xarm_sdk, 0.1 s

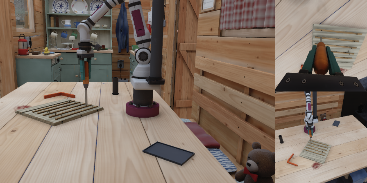R 286 -66 934, -1 0 -100, 66 75 0, 30. Camera 188 1221 1149, -13 -97 -22, -99 12 2
arm.set_servo_cartesian([286.1, -65.6, 934.2, -179.9, -0.3, 138.7])
arm.set_gripper_position(318)

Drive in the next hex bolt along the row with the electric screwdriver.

arm.set_servo_cartesian([286.1, -65.6, 931.5, -180.0, -0.2, 138.7])
arm.set_gripper_position(0)
